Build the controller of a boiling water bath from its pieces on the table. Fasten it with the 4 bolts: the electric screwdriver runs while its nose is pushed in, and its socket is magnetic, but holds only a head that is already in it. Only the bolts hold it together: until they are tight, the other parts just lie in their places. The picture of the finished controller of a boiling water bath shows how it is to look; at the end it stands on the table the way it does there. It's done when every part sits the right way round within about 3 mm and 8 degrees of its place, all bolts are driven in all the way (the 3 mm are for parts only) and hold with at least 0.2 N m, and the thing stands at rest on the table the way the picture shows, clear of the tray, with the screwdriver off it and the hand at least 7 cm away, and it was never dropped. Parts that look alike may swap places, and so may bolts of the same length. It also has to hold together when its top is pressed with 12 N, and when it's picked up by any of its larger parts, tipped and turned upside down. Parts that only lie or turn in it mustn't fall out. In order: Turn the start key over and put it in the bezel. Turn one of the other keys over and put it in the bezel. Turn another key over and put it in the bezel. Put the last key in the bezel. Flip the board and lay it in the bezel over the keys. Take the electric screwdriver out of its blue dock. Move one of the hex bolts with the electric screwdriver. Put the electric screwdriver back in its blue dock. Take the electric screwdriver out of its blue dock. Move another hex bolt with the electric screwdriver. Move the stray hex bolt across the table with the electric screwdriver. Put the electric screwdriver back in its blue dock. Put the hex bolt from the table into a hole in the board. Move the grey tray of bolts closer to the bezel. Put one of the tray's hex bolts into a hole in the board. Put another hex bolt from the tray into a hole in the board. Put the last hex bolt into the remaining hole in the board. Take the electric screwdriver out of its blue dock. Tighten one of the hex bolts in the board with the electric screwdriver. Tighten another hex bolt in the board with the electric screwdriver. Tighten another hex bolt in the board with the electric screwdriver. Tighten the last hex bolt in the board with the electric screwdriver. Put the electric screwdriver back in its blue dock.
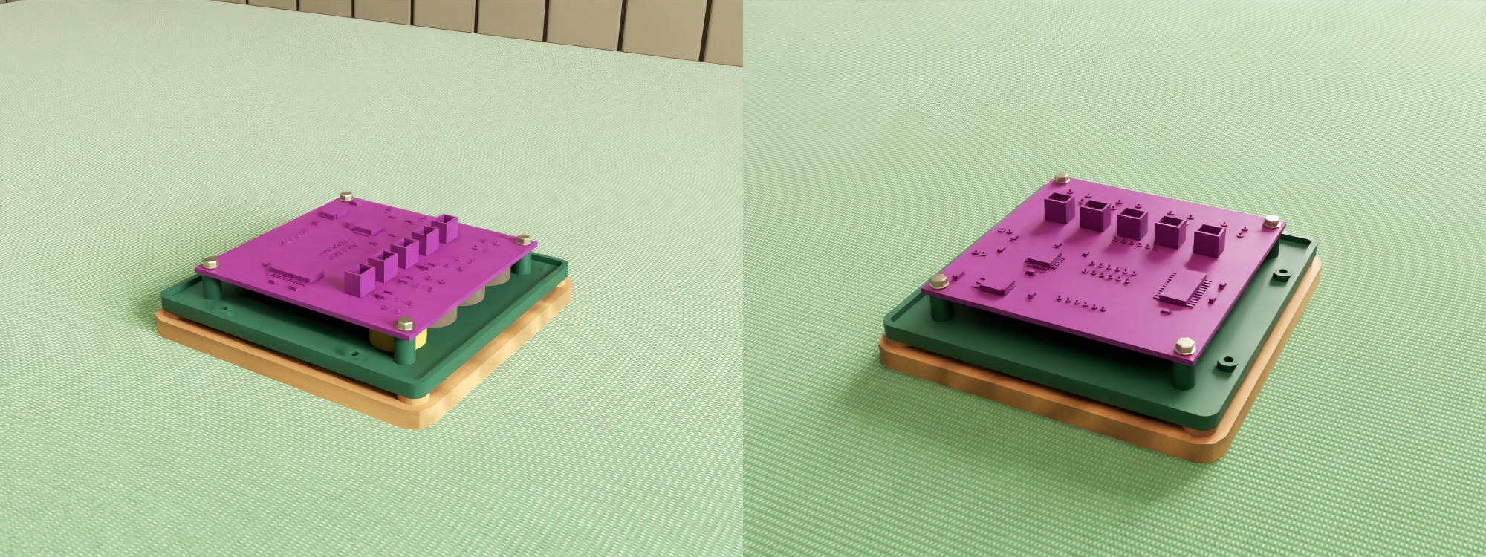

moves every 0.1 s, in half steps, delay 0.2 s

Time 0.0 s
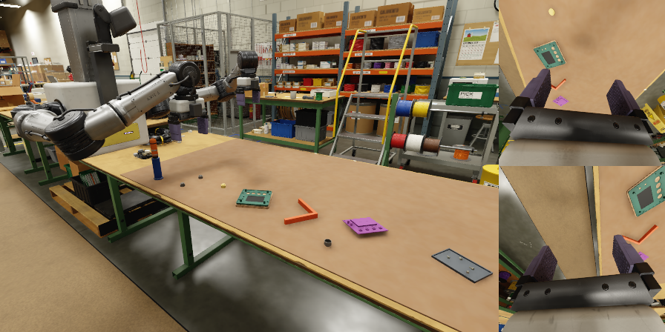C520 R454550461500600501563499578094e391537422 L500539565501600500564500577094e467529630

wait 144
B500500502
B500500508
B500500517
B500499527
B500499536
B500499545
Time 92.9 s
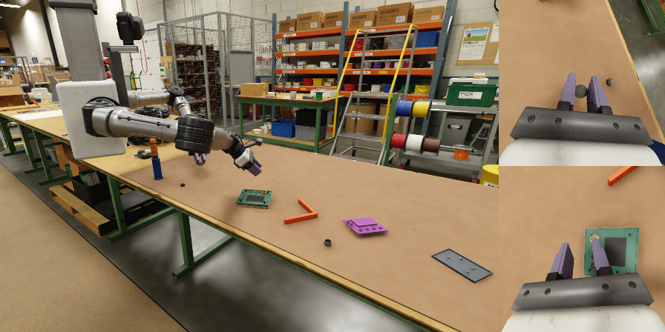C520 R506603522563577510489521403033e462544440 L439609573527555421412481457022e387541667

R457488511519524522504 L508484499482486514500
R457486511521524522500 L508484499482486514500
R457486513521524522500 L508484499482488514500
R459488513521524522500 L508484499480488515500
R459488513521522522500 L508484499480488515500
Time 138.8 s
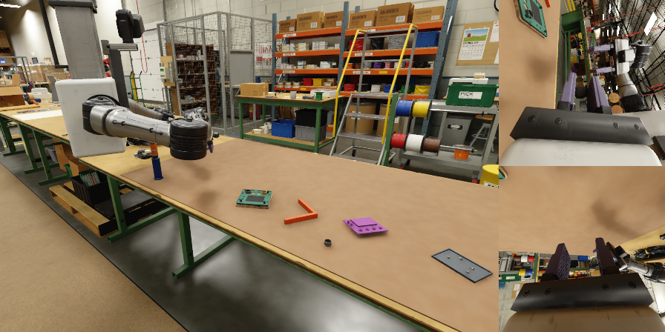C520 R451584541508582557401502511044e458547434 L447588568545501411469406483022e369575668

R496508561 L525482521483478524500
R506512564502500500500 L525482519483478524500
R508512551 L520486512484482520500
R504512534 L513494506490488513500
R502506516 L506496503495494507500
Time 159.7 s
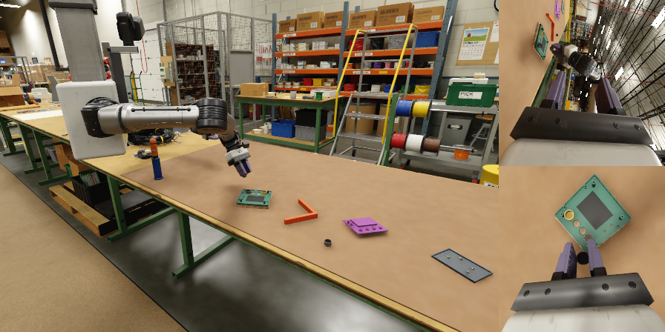C520 R498610525547579461435501424021e471536471 L458579599565500424499400500050e359566676

R530518478484482482500
R520524483488488487500
R511530491
R504522498
R500508500
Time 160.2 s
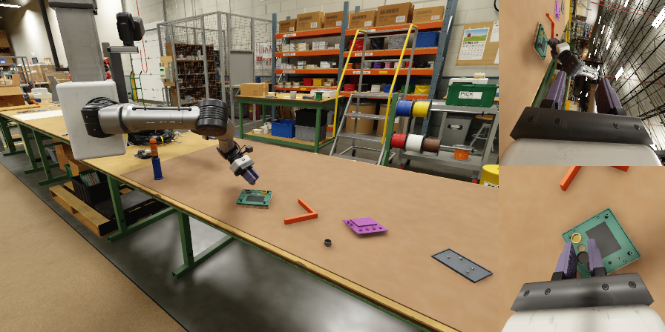C520 R506616519565564458447498415021e471539472 L458579599565500424499400500050e359566676

hold
hold
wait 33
R500506500
R500520500
R500526500500500502500e500526498
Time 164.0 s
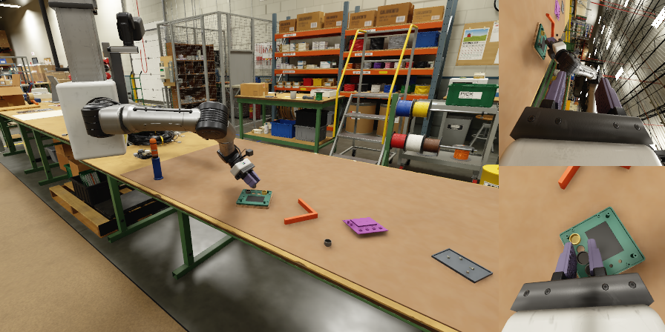C520 R506618519565564459447499415021e471540472 L458579599565500424499400500050e359566676

hold
R500502500
hold
hold
hold
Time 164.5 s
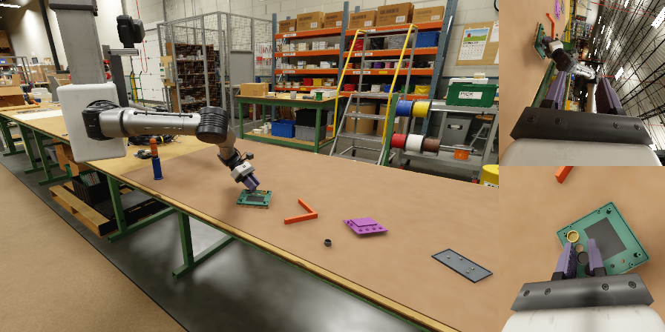C520 R506621519564565459447498415021e471544472 L458579599565500424499400500050e359567676

hold
hold
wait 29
R500502500
R500506500
R500510500
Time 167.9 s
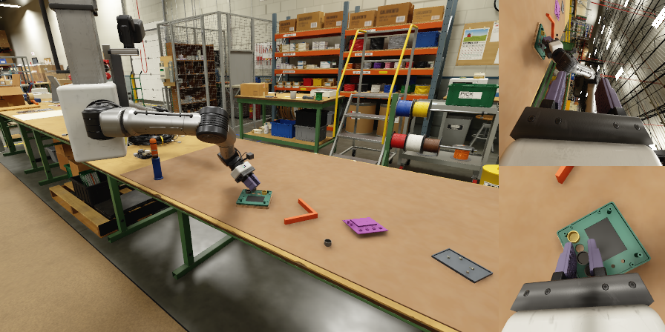C520 R506621519564565459447498415021e471544472 L458579599565500424499400500050e359567676

R500514500
R500512500
R500510500
hold
hold
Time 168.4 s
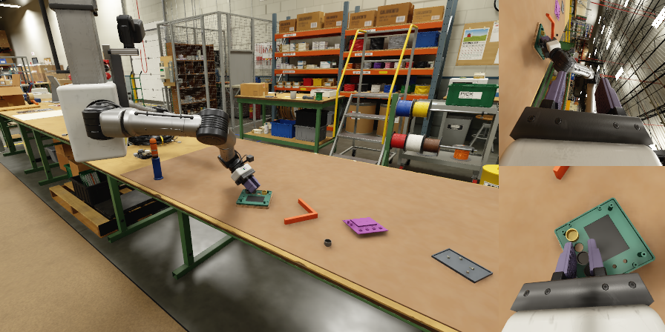C520 R506624519564565459447498415021e471546473 L458579599565500424499400500050e359567676

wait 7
R502502500
R502502500500500500514
R502502500500500500507
hold
hold
hold
hold
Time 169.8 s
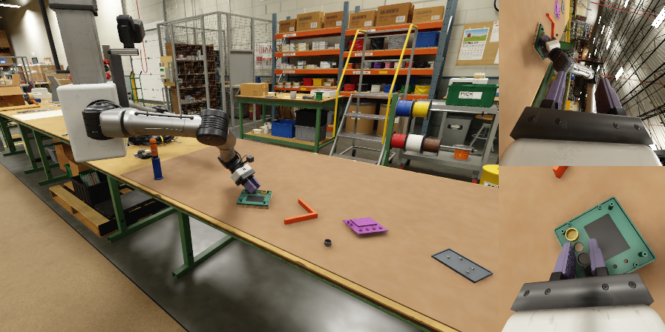C520 R506625519564565459447498415034e471546473 L458579599565500424499400500050e359567676

hold
hold
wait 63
R500490500
R500470498
R509452489500500500505
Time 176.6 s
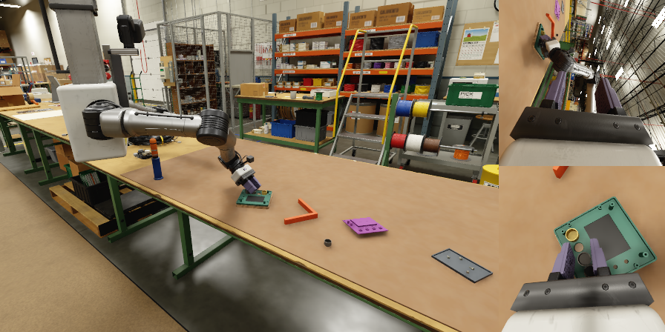C520 R506624519564565459447498415028e471545473 L458579599565500424499400500050e359567676

R520446469
R534458445500502500506e491480441
R547480426500504500500e487502427
R556496412500504500509
R557500408500504498500
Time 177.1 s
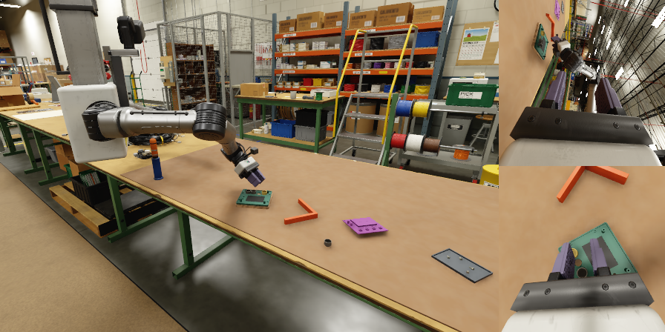C520 R513613509563565458446498416034e469540460 L458579599565500424499400500050e359567676

R555504408500504498504
R555500410500504500500
R557500410500504500503e479514448
R557500410500504498500
R557500410500504498503
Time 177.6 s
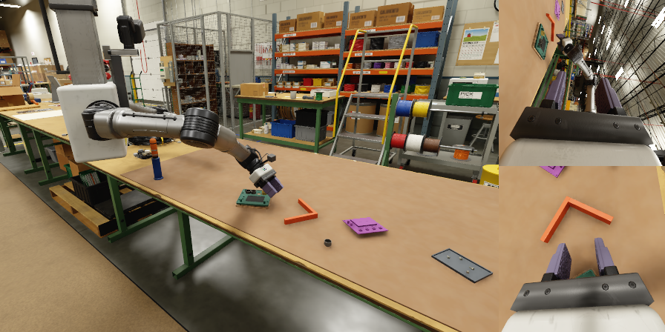C520 R529613484562565455443498418044e464542444 L458579599565500424499400500050e359567676

R558498412500504500500
R558502412500504500504
R558500412e492502487
R556500412500504498503
R556502412
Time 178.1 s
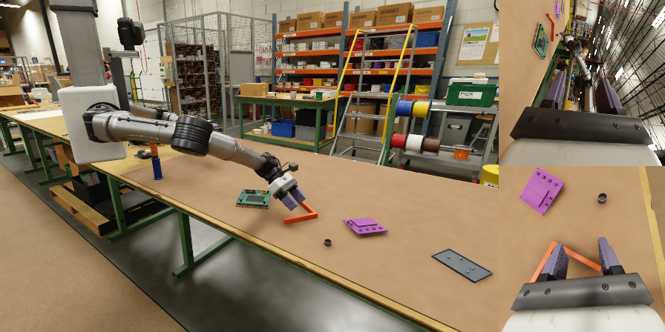C520 R547613457560564453439499421054e461544437 L458578599565500424499400500050e359567676

R556504412500504500504
R555500410502504500500
R549500421
R537498443500502498500
R524500467
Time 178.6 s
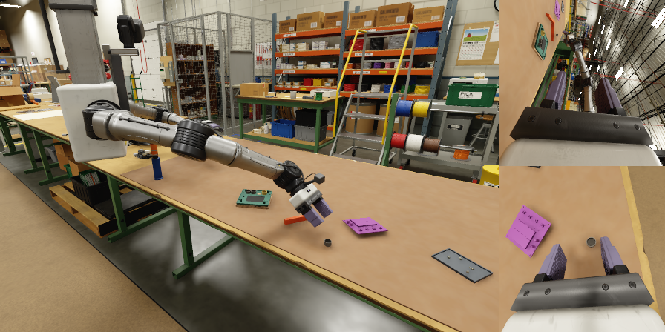C520 R560614435559565451437499422058e461549439 L458579599565500424499400500050e359567676

hold
R502502502500500500504
hold
hold
hold
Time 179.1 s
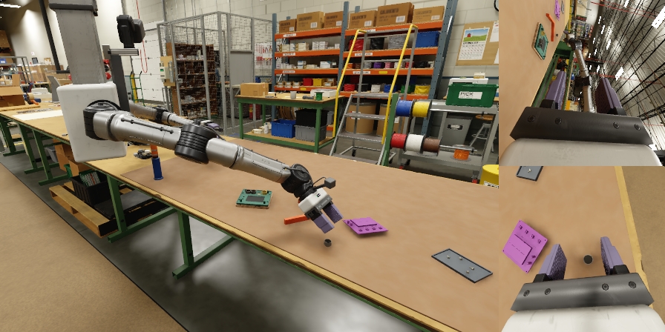C520 R563614431559564451436499423058e462551441 L458579599565500424499400500050e359567676

R500500502500500500504
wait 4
R500500500500500500503
hold
hold
hold
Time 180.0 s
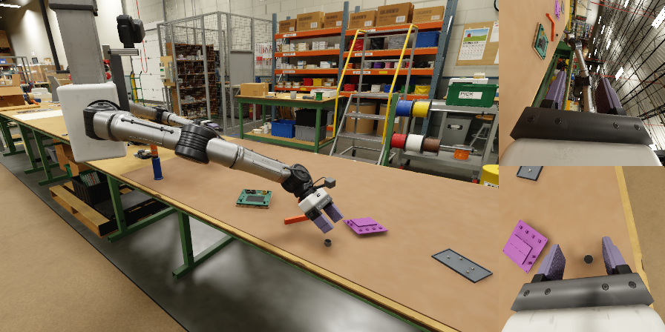C520 R563614431559564451436499423062e462551441 L458579599565500424499400500050e359567676

R500500500500500500494
hold
hold
R500500500500500500504
hold
hold
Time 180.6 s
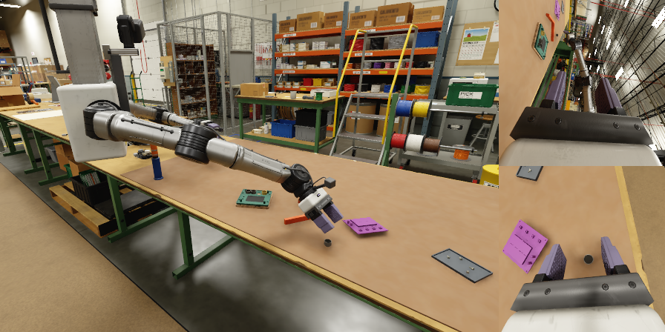C520 R563614431559564451436499423059e462551441 L458579599565500424499400500050e359567676

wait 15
R500506498500500500493
R498522498
R496538499e504518518
R496552497
R496554499500500500493
R496544500
R500522500500500500493
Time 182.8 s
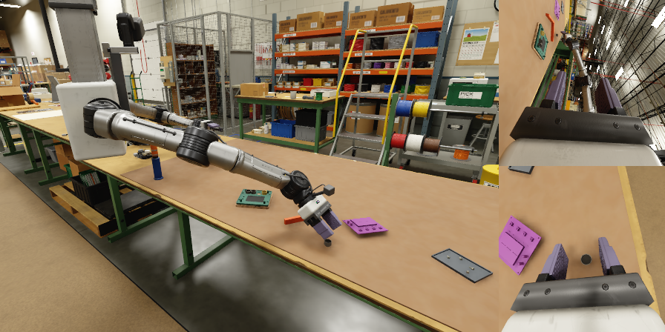C520 R563623430559564451436499423048e463557446 L458579599565500424499400499050e359566676

R502508498
hold
hold
R498500500500500500493
hold
